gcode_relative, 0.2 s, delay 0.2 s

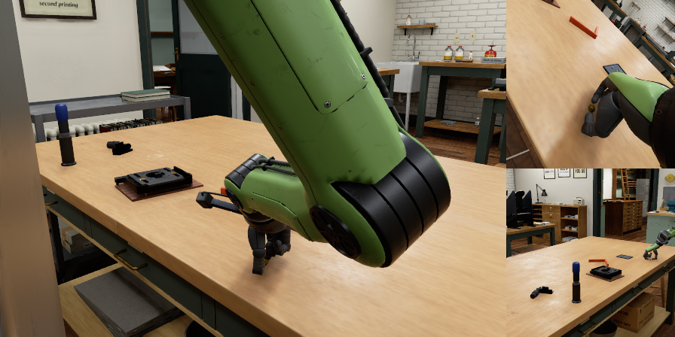R 371 -387 -4, 0 0 -100, 79 -61 0, 13, tips 17 27 106, 17 66 108, 7 44 74, -10 40 66. Base. Camera -271 -149 389, 91 -30 -29, -32 -95 -1

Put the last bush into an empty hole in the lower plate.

G91 G1 X-0.5 Y-0.3 Z1.5 A-0.1 B0.0 C-0.5 S9.2
M100 (index) 0.2 -1.5 0.1
M100 (middle) 0.0 0.0 -1.5
M100 (ring) 0.0 0.0 -1.3
